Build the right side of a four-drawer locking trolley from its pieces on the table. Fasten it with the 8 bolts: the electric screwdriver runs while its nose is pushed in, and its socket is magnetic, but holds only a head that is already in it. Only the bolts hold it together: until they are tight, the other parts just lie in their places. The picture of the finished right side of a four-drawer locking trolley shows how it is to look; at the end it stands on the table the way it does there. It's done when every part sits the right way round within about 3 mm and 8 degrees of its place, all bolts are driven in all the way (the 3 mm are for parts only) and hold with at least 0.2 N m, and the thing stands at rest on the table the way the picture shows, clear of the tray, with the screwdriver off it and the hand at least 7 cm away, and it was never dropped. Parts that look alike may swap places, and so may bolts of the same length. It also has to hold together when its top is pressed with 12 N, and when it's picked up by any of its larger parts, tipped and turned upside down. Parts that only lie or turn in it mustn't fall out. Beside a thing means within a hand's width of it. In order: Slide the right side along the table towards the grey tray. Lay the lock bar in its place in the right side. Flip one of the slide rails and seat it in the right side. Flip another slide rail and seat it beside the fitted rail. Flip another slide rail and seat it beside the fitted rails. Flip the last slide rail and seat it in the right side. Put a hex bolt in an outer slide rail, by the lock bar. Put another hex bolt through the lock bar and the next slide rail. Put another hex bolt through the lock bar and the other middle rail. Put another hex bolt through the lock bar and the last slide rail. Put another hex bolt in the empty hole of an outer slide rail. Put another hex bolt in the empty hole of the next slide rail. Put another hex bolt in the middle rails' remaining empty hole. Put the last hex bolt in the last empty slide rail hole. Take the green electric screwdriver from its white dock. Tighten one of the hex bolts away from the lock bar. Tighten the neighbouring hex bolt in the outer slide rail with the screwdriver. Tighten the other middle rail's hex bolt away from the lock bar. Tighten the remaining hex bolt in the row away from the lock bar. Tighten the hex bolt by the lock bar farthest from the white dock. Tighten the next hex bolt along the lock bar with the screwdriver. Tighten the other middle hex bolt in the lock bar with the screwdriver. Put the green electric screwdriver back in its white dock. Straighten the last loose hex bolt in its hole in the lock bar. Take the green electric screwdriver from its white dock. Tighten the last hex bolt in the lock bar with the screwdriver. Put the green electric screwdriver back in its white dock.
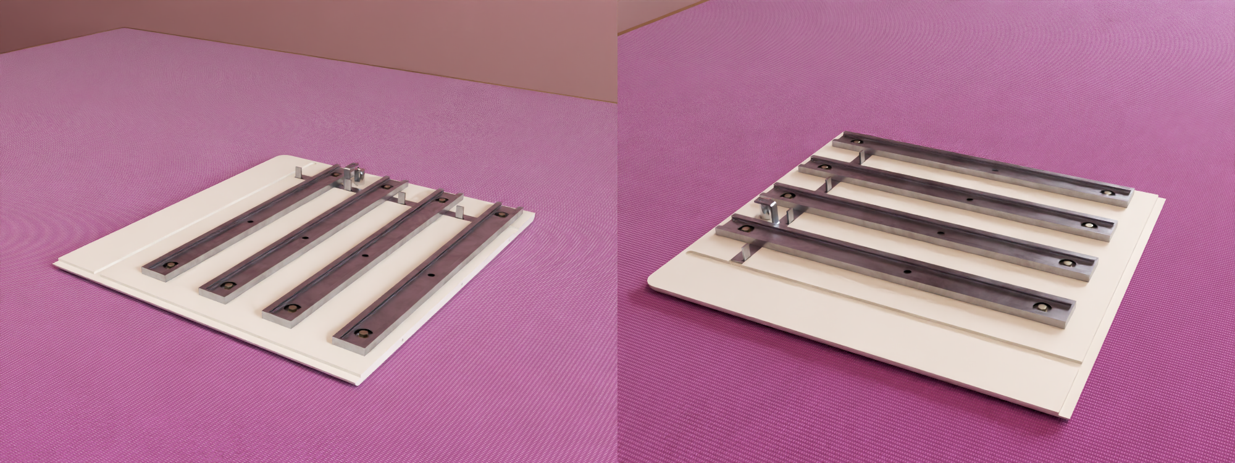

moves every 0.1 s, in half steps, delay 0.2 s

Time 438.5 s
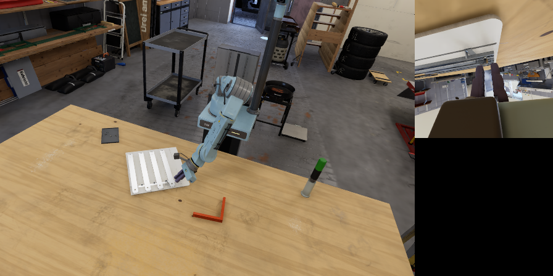C536 R486729471437574478532500405012e544616501

hold
hold
hold
hold
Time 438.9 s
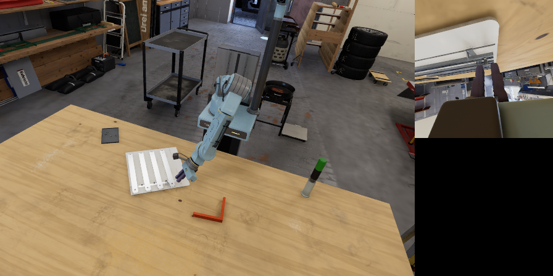C536 R486729472439576479532500405012e543614501

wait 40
R502496501
R506486502
R520478503501498496500
R555486505503494490500
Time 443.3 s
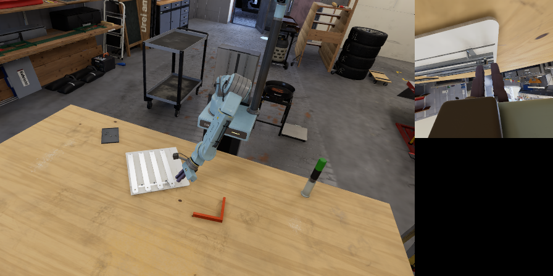C536 R487728472439576479532500405012e544613502

R585496507506492487500e546478515
R601502509506490485500
R607502509506490485500
R606502513509490484500
